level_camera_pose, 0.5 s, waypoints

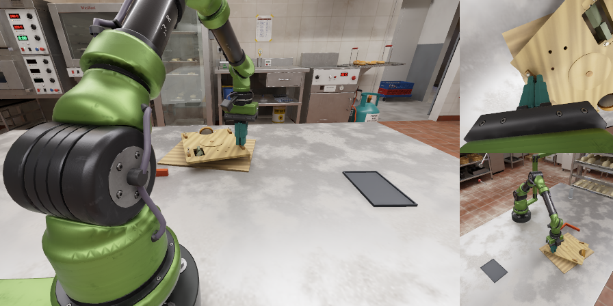R 33 257 640, 0 100 0, -95 0 32, 5. Camera 314, -1 43 90, 100 1 0
R508564410500600500405500532005

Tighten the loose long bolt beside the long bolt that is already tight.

R509564410501600500405501532019
